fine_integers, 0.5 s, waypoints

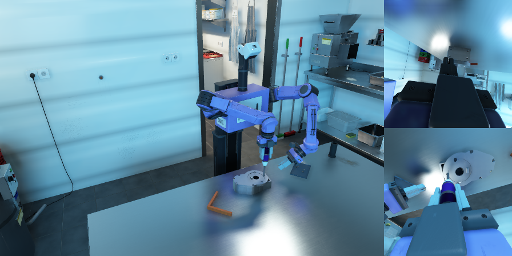R 464 -158 195, 0 0 -100, -27 -96 0, 35. L 466 -35 81, -32 -70 -64, 91 -42 1, 2. Base. Camera 1367 -1051 964, -81 41 -43, 47 88 -5
46422,-15776,19474,-31103,4322,43,3502,46557,-3479,8124,21002,13413,-9743,164,0,0,0

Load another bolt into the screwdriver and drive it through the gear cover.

46493,-15853,19071,-31092,4317,92,2503,46593,-4445,7950,19037,14668,-9544,0,2,-1,-4
